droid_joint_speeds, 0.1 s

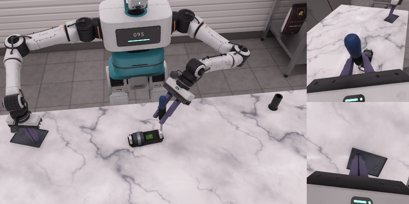R joints 76 82 -86 88 -92 80 19, 407 -530 775, 0 0 -100, -21 -98 0, 2. L joints 71 45 -64 115 79 -62 5, 499 37 935, 35 -62 -71, -87 -49 0, 30. Torso joints 277. Base. Camera 1164 -101 1821, -65 11 -76, 16 99 0

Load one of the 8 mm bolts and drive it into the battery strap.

[0.05, 0.02, 0.04, 0.05, 0.00, 0.09, 0.03, 1.00, 0.03, -0.10, -0.03, 0.04, -0.13, -0.03, 0.20, 1.00, 0.000, 0.000, 0.000, 0.00]
